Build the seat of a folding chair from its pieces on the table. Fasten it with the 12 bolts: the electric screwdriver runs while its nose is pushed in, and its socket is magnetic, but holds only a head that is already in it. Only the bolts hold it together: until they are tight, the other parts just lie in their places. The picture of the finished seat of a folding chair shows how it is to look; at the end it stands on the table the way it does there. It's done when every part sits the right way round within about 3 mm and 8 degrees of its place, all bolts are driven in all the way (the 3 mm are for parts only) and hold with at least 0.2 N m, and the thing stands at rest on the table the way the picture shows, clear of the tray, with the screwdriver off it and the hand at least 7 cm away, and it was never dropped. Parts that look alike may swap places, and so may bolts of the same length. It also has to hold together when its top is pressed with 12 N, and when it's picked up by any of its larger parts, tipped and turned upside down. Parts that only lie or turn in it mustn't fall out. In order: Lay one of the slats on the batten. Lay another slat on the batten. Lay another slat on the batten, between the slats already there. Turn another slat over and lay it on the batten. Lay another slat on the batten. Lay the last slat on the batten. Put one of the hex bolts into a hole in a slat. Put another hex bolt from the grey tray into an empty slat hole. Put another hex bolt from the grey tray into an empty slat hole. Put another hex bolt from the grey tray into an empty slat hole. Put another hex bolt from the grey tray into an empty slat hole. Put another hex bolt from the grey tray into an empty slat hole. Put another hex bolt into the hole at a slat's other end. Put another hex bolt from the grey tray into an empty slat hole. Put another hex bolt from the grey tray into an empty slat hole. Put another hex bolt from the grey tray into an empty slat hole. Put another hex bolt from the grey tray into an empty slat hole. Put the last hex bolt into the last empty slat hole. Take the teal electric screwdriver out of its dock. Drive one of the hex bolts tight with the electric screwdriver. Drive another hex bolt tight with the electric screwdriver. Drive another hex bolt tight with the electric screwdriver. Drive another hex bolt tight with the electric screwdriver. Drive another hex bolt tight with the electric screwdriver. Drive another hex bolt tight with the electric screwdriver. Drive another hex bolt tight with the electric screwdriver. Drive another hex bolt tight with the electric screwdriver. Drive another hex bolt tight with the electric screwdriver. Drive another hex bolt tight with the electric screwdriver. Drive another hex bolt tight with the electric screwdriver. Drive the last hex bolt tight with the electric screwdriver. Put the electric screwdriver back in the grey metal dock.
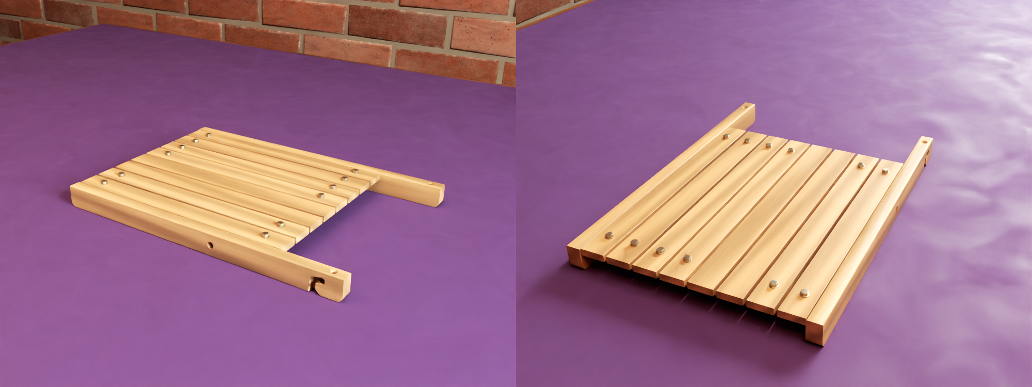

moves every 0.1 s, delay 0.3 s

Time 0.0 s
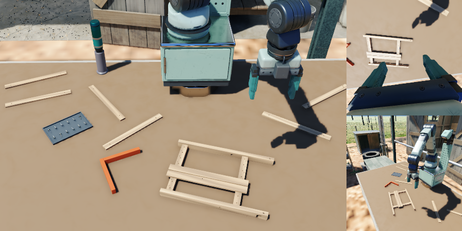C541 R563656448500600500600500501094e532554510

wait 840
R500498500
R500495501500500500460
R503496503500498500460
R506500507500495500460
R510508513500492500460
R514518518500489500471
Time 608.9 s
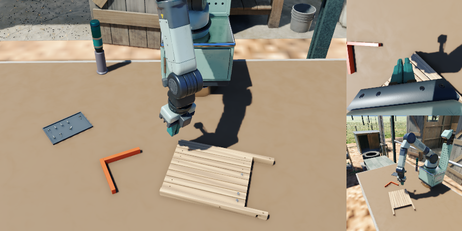C541 R500704461487598517579500562006e493574485

R550503479489496490500
R548505480489496490500
R547506480489495490500
R547507480489495490500
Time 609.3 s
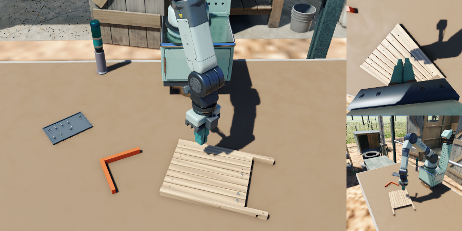C541 R521704451501600499574500567006e500573484

R538506484492497492500
R530506488494497493500
R519506491496498495500
R508507496498499498500
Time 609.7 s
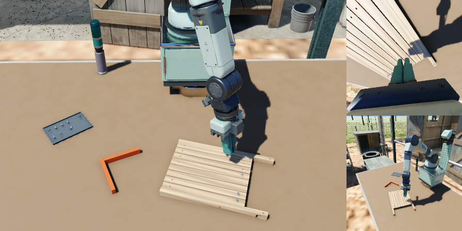C541 R542707443516598485569500572006e509576481

R503504498
hold
hold
hold
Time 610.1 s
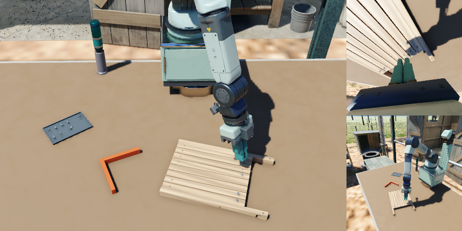C541 R549710440522596480568500574006e514580479

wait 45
R500501500
R500503500
R499507501
R499511501
R500514500
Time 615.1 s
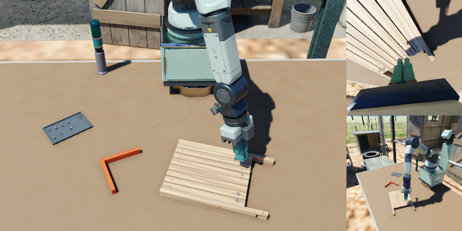C541 R549710440522596480568500574006e514580479

R500514500
R500511500
R500507500
R500504500
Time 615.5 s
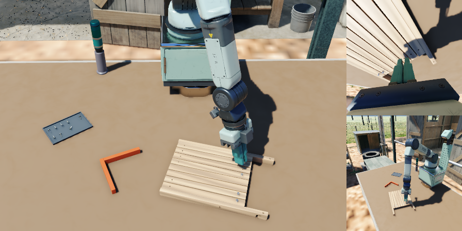C541 R549714440522596480568500574006e516583477

R500503500
R500502500
R500502500
hold
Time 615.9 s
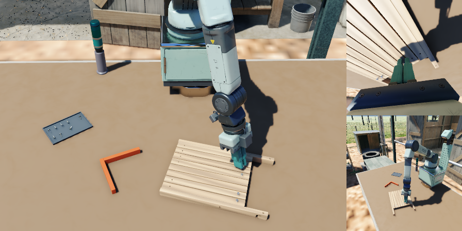C541 R549718440522596480568500574006e518586476

R499501501
hold
R499500500
R499500499
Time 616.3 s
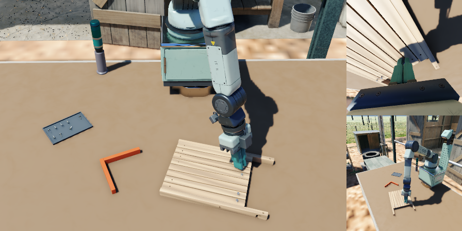C541 R549719440522596480568500574006e519586475

hold
R500500499
R500501500
hold
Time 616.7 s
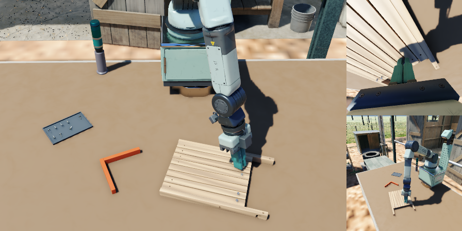C541 R549719440522596480568500574006e518586475

R500501500
hold
hold
hold
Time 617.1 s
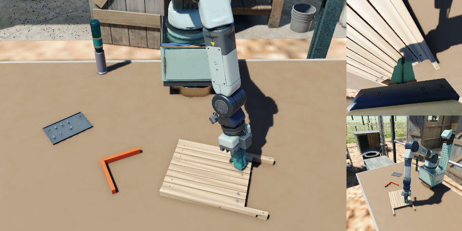C541 R549719440522596480568500574006e519587475

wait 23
R500500500500500500515
R500500500500500500507
hold
hold
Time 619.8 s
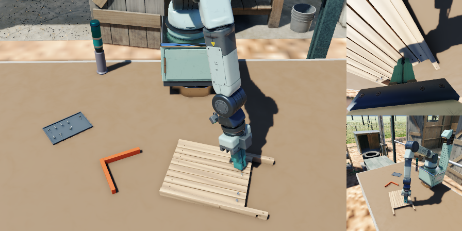C541 R549719440522596480568500574006e519587475

hold
hold
hold
R500498500
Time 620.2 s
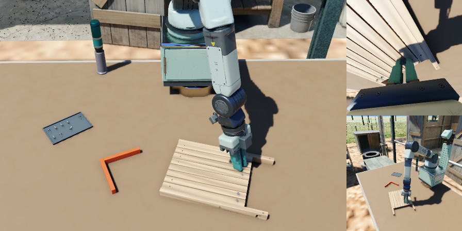C541 R549719440522596480568500574013e519587475

R500495500
R499492501
R496489502500500501500
R488488504502500502500
R479487507504501504500
R468488510506501506500
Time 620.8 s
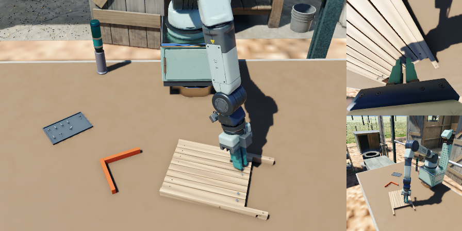C541 R549717440522596480568500574013e518585476

R460489513508501508500e467490507
R454491515509501509500
R453491515509501510500
R454492515509501509500
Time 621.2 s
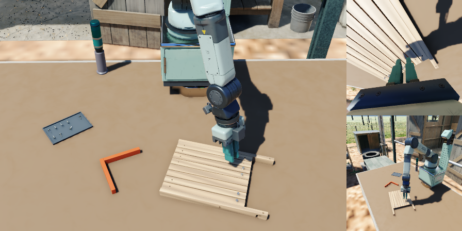C541 R540712443516598485568500573013e510580479

R453494514509501509500
R452495514510501510500
R454497514510501509500
R453498516509501509500
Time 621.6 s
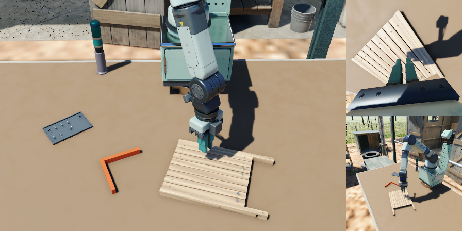C541 R519708449502600498569500572013e498577482

R454499517509501510500
R453499516510501510500
R453500514510501509500e487507499
R454499513509501509500
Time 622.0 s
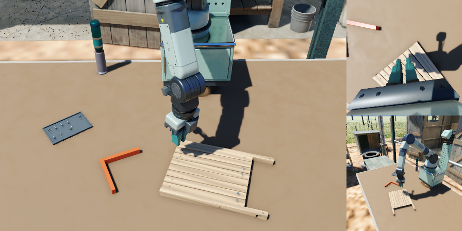C541 R499706456488599512571500571013e491576484

R454498513509501509500
R453498513509501510500
R454499513509501510500
R453499513510501509500
